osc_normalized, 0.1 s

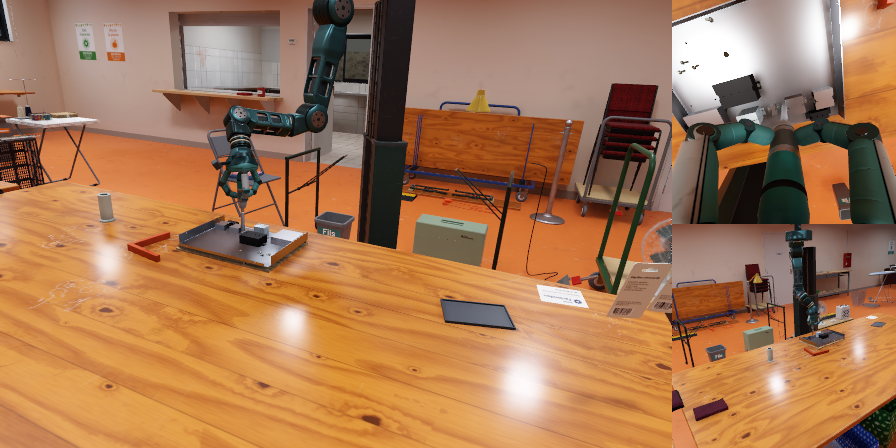R 358 227 123, 1 0 -100, 27 -96 0, 24, tips 0 -21 135, 18 10 134, -17 10 134. Base. Camera 231 1474 494, -12 -93 -34, -99 11 5

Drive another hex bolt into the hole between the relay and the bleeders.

[-0.004, 0.004, 0.001, 0.000, 0.000, 0.000, 0.88, 0.000, 0.000, 0.000, 0.000, 0.000, 0.000, 0.000, 0.000, 0.000, 0.000, 0.000, 0.000]
